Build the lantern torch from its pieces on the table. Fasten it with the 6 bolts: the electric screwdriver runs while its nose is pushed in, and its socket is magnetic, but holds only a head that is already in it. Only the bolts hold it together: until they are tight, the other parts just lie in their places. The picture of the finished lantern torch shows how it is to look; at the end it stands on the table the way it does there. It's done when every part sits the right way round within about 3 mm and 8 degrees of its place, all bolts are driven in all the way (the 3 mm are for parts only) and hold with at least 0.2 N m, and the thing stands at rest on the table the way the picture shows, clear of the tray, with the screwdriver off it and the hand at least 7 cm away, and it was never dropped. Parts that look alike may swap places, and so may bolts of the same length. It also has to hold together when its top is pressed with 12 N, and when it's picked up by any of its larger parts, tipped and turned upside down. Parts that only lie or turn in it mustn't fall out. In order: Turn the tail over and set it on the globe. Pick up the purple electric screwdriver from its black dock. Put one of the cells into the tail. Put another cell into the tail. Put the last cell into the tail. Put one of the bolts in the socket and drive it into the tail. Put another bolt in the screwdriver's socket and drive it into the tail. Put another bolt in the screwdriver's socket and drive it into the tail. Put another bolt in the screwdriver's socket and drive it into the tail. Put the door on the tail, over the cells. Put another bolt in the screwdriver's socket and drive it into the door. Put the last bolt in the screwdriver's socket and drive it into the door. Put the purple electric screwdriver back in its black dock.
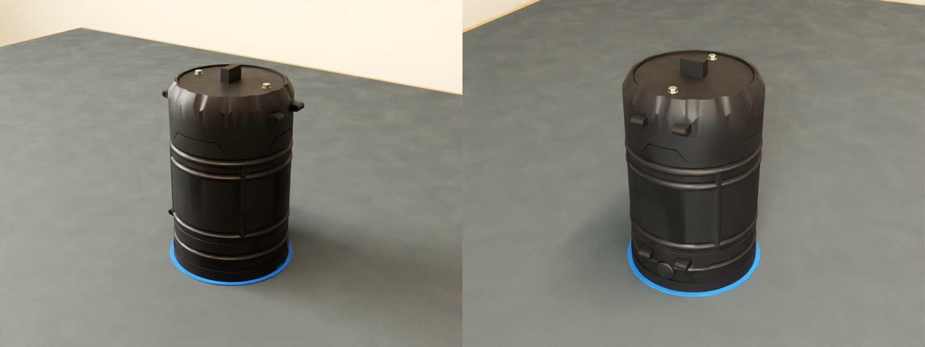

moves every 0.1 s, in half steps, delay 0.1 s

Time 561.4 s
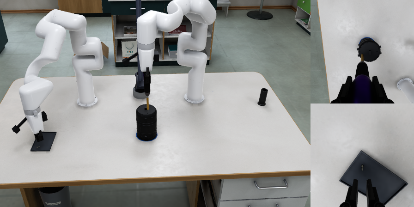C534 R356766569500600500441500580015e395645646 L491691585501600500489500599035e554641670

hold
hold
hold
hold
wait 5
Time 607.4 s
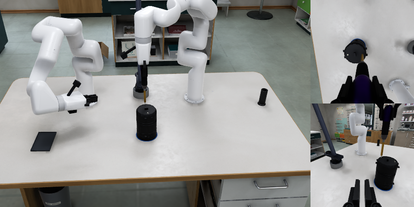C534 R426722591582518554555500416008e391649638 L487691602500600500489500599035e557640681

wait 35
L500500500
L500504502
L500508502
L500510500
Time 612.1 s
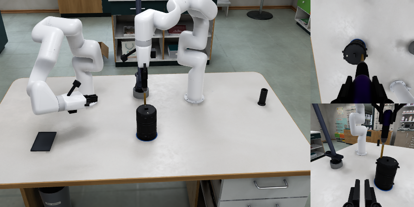C534 R426722591582518554555500416008e391649638 L488695602500600500489500599035e558640682

L500502502
L499502502
L499500502
L498500500
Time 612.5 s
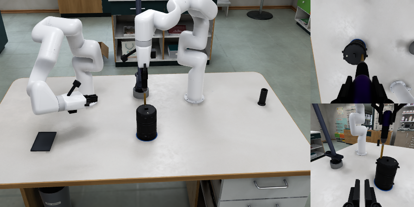C534 R426722591582518554555500416008e391649638 L487695602500600499489501599035e558640682

L498502499
L498502499
L500502498
hold
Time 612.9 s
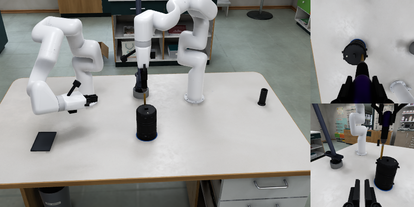C534 R426722591582518554555500416008e391649638 L487696602501600500489500599035e557640681

L502502500
L504502499
hold
L500502502
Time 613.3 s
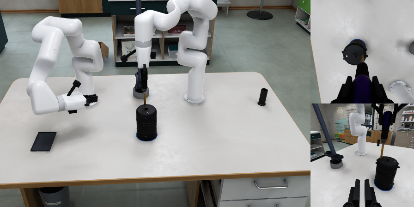C534 R426722591582518554555500416008e391649638 L487696602500600500489500599035e558640682

hold
hold
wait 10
L500506500
L500508500
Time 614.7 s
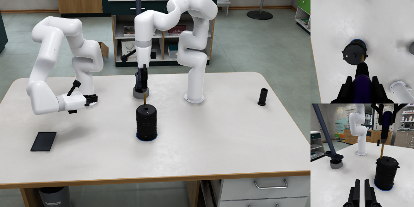C534 R426722591582518554555500416008e391649638 L487696602500600499489501599035e558640682

L500508500
L500508500
L500510500
L500510500
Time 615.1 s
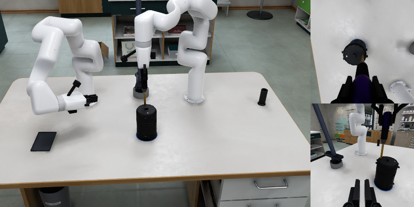C534 R426722591582518554555500416008e391649638 L487696602500600500489501599035e558640682

hold
L500510500
hold
hold
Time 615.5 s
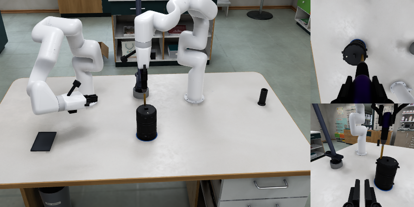C534 R426722591582518554555500416008e391649638 L487697602500600500489500599035e558640682

L500510500
hold
hold
L502510500
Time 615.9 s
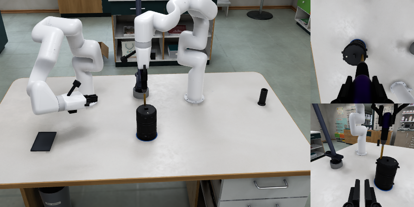C534 R426722591582518554555500416008e391649638 L487697602500600500489500599035e558640682

hold
L502510500
L500510500
hold
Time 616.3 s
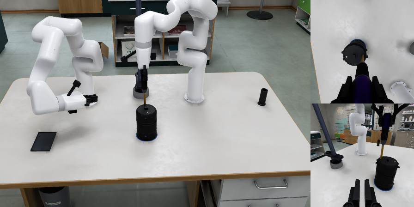C534 R426722591582518554555500416008e391649638 L487697602500600500489500599035e558640682

L500510500
hold
hold
L500510500
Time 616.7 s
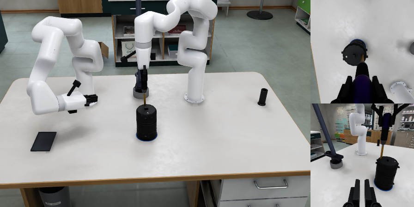C534 R426722591582518554555500416008e391649638 L487697602500600500489500599035e558640682

hold
L500512500
hold
hold
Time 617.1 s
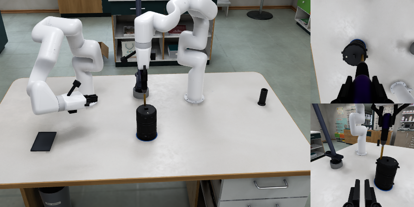C534 R426722591582518554555500416008e391649638 L487697602500600500489500599035e558640682

hold
hold
hold
hold
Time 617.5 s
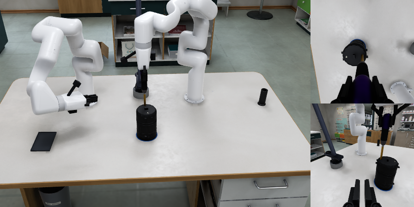C534 R426722591582518554555500416008e391649638 L487698602500600500489500599035e558640682

L502510501
hold
L500510500
L500512500
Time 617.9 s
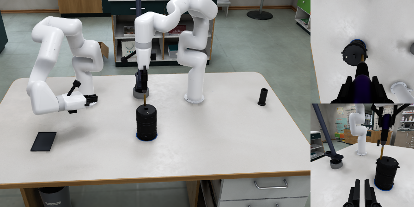C534 R426722591582518554555500416008e391649638 L487698602500600499489501599035e558640682

hold
hold
hold
hold
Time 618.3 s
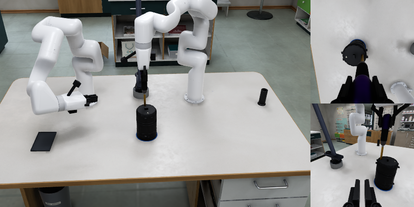C534 R426722591582518554555500416008e391649638 L487698602500600499489501599035e558640682

hold
hold
Le489500507
hold
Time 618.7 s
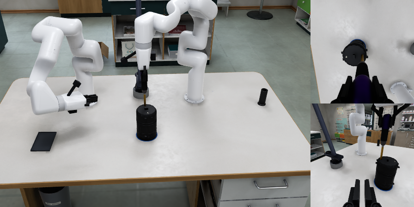C534 R426722591582518554555500416008e391649638 L487698602500600499489501599035e557640682

hold
hold
hold
L500508500
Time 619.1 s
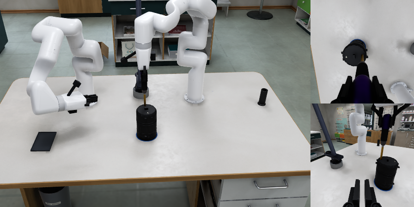C534 R426722591582518554555500416008e391649638 L487698602500600500489500599035e557640683

L500504500
L500498500
L500494500
L500492500
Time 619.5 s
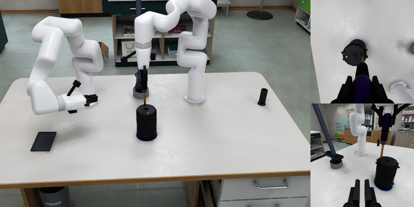C534 R426722591582518554555500416008e391649638 L487697602500600500489500599035e557640683

hold
hold
hold
hold
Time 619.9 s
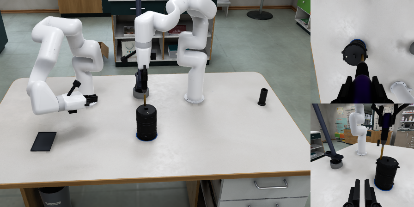C534 R426722591582518554555500416008e391649638 L487697602500600500489500599035e557640683

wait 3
L500500500
L500506500
L500512500
L500516502
L500516502
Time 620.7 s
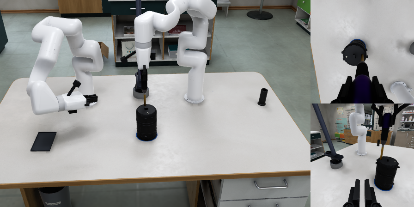C534 R426722591582518554555500416008e391649638 L487697602500600500489500599035e556640683

hold
hold
L500514500
hold
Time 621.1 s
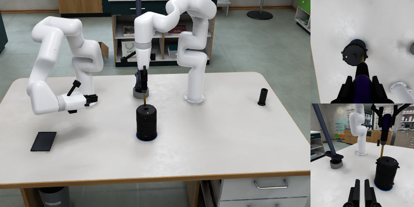C534 R426722591582518554555500416008e391649638 L487698602500600500489500599035e556640683

hold
hold
L502514501
hold
hold
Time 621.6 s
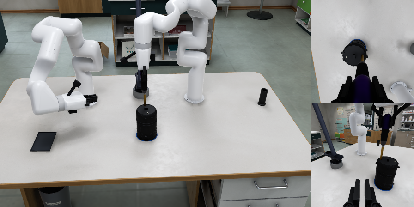C534 R426722591582518554555500416008e391649638 L487698602500600500489500599035e557640683

hold
hold
hold
hold
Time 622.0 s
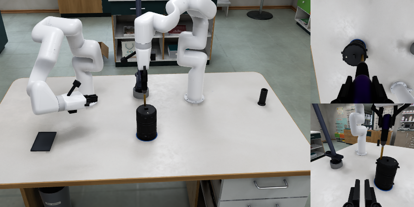C534 R426722591582518554555500416008e391649638 L487698602500600500489500599035e557640683

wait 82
L500512502
L500502502
L502486500
L513470493
L527452483502502500500
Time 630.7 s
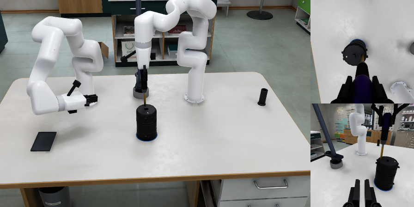C534 R426722591582518554555500416008e391649638 L488695601500600500489500599035e557640683

L551448465502506500500
L573462452502510500500
L589472444500514500500
L592478447500520498500
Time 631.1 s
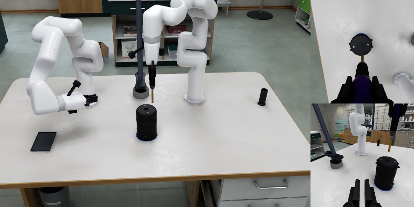C534 R426722591582518554555500416008e391649638 L502687592500600500497500600035e557640681

L597482450500524498500
L600486454500528500500
L601488459500530500500
L600488464498530500500
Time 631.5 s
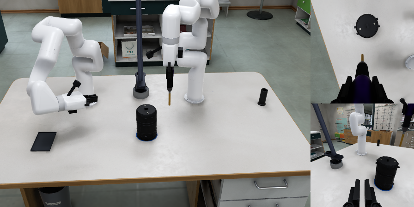C534 R426722591582518554555500416008e391649638 L523684583500600500517500599035e559640680

L601488468498530500500
L608490470500530498500
L606490477500528498500
L607492483500530498500
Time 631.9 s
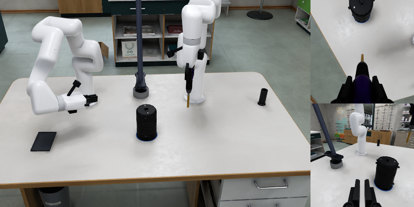C534 R426722591582518554555500416008e391649638 L545682576501600499538500592035e561640679

L610494488500530500500
L605498493500530500500
L605498500500530498500
L608498505501530498500
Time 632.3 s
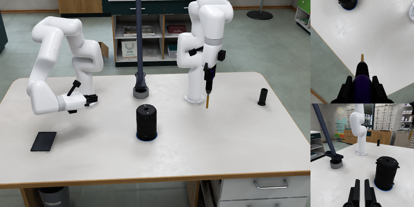C534 R426722591582518554555500416008e391649638 L568682575501600499558500582035e563640679

L610498511500530500500
L607502516500530500500
L608502523500530500500
L602502529500530500500
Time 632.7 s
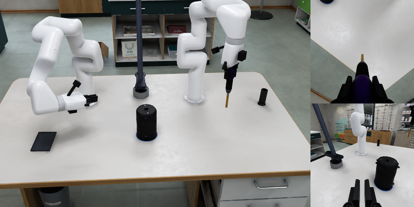C534 R426722591582518554555500416008e391649638 L590682578500600499574500567035e565640679

L603504537500530498500
L600504540500530498500
L595506545502532500500
L595508553502530500500
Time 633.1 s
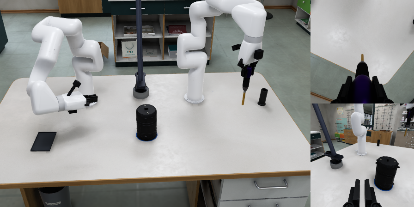C534 R426722591582518554555500416008e391649638 L612683587501600500588499548035e566640681

L588508559500530500500
L586510566500530500500
L583510571500530500500
L580512576500530500500
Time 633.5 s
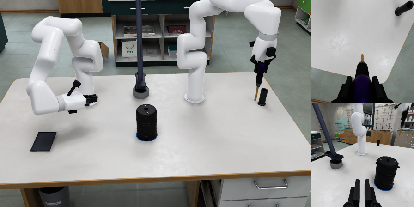C534 R426722591582518554555500416008e391649638 L631686601500600500596500527035e567640684

L572512577500530498500
L567514583500530498500
L562514586500530500500
L559516591502532500500
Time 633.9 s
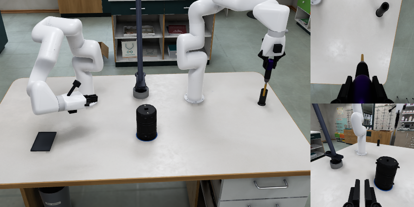C534 R426722591582518554555500416008e391649638 L645689618501600499600499505035e567640690

L553518594500532500500
L548522596500530500500
L546524598500530500500
L542524597500530500500
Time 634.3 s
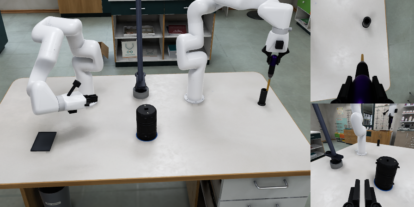C534 R426722591582518554555500416008e391649638 L655694638500600499598500482035e566641696

L537526602500528500500
L530530602500524500500
L523538595500516500500
L517548588502510500500
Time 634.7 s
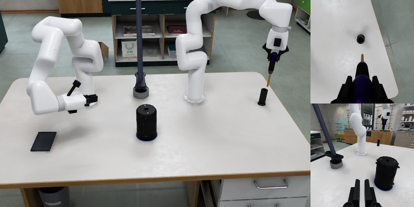C534 R426722591582518554555500416008e391649638 L662701659500600499594500465035e564642702

L511568563500506500500
L505586530
L500586508
L500574502
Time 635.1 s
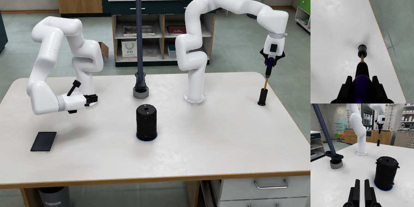C534 R426722591582518554555500416008e391649638 L664718668499600499593500463035e564643704

L500556498
L499544496
L500532498
L500524498
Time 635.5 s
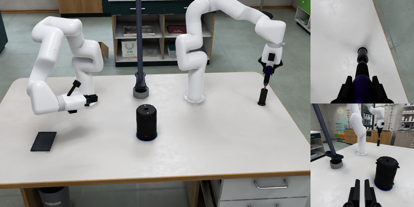C534 R426722591582518554555500416008e391649638 L663728668500600499593500463035e565642703

L500518500
L500514500
L500510498
L500506498
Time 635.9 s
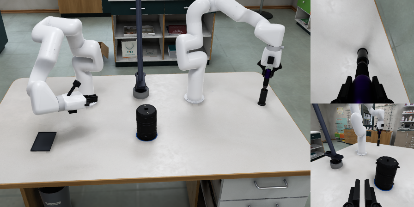C534 R426722591582518554555500416008e391649638 L663732668500600499593500463035e566642702

L500504500
L500504500
hold
hold
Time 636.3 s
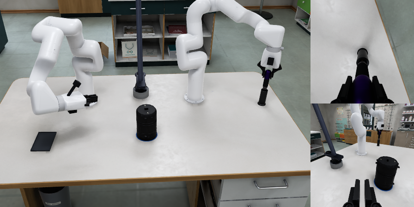C534 R426722591582518554555500416008e391649638 L663733668500600499593500463035e566642701

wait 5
L500500500
L502504500
L502506501
L500506500
L500506500
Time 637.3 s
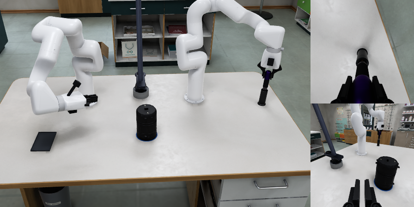C534 R426722591582518554555500416008e391649638 L664734668500600499593500463035e567642700

L500506500
L500506500
L500504500
L498504500
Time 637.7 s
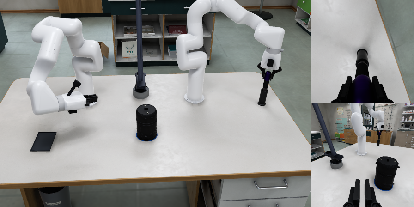C534 R426722591582518554555500416008e391649638 L664735668500600499593500463035e567642700

L500502500
L500504500
L500504500
L500502500
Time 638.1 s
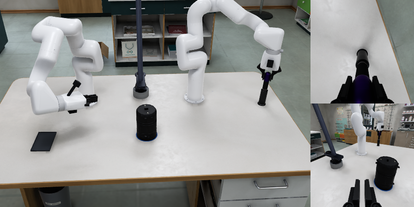C534 R426722591582518554555500416008e391649638 L664736668500600499593500463035e567642700

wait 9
L500504500500500500521
hold
hold
L500502500
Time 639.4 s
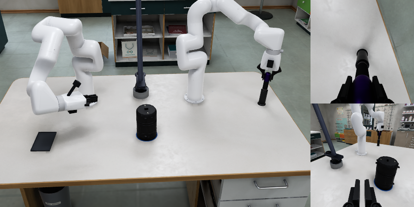C534 R426722591582518554555500416008e391649638 L664737668500600499593500463041e567642699

hold
hold
hold
hold
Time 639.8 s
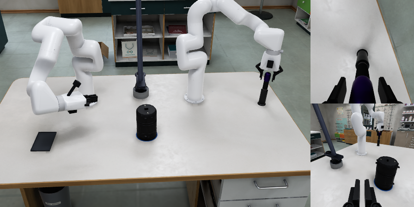C534 R426722591582518554555500416008e391649638 L664737668500600499593500463056e567642699

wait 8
L500488500
L500476500
L502456500
L498446500
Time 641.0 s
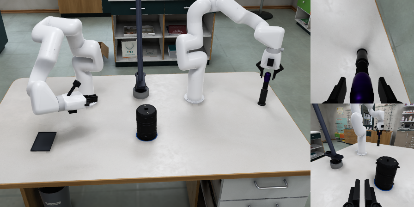C534 R426722591582518554555500416008e391649638 L663732668500600499593500463056e566642701

L502438501
L500444500
L500450498
L500462500
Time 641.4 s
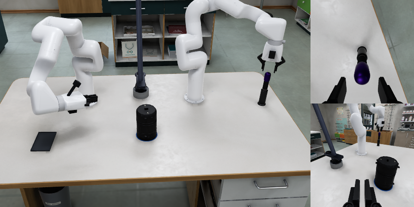C534 R426722591582518554555500416008e391649638 L664720668500600499593499463056e564643704

L500472500
L500476500
L500480500
L500486500
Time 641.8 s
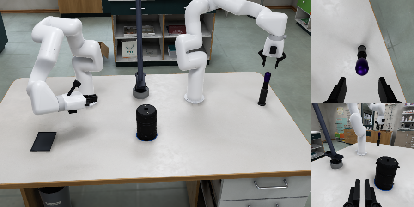C534 R426722591582518554555500416008e391649638 L664715668500600499593500463056e563643705

L501488498
L500492500
L500494500
L500496500
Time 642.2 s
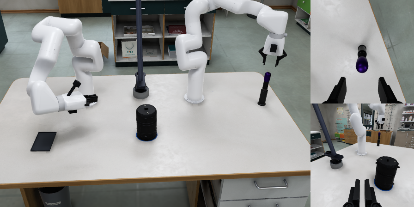C534 R426722591582518554555500416008e391649638 L664713668500600499593500463056e563643705

L500498500
hold
hold
hold
